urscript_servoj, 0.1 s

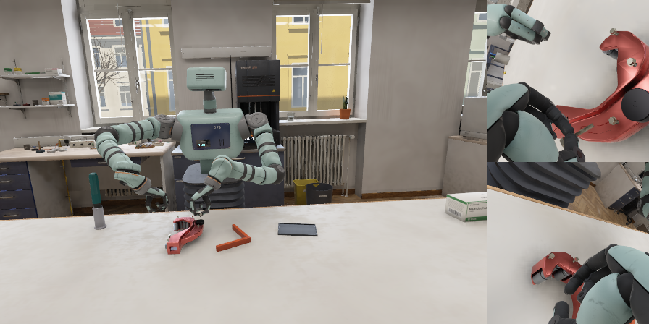R joints 83 58 -86 80 157 -87 -73, 490 -192 104, 0 -1 -100, -58 82 -1, 4, tips 15 27 90, 15 52 92, 5 36 62. L joints 52 19 -40 96 68 -85 3, 509 -32 86, 25 7 -96, -23 97 1, 0, tips 15 -34 90, 16 -46 91, 6 -37 57. Torso joints 221. Base. Camera 1517 77 515, -97 5 -22, 6 100 -3
servoj([1.4490, 1.0073, -1.4987, 1.3906, 2.7375, -1.5149, -1.2810]) # right
rq_move(242) # right
set_thumb([0.015, 0.027, 0.090]) # right
set_index([0.015, 0.052, 0.092]) # right
set_middle([0.005, 0.036, 0.062]) # right
servoj([0.9069, 0.3402, -0.7060, 1.6712, 1.1878, -1.4787, 0.0451]) # left
rq_move(255) # left
set_thumb([0.015, -0.034, 0.090]) # left
set_index([0.016, -0.046, 0.091]) # left
set_middle([0.006, -0.037, 0.057]) # left
set_torso([0.221])
set_base([0.000, 0.000, 0.0000])

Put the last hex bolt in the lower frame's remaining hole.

set_thumb([0.015, 0.028, 0.090]) # right
set_index([0.015, 0.051, 0.091]) # right
set_middle([0.005, 0.036, 0.063]) # right
servoj([0.9011, 0.3422, -0.7212, 1.6722, 1.1139, -1.4136, -0.0549]) # left
set_thumb([0.015, -0.035, 0.090]) # left
set_index([0.016, -0.044, 0.090]) # left
set_middle([0.006, -0.036, 0.056]) # left
set_base([0.000, 0.000, -0.0001])
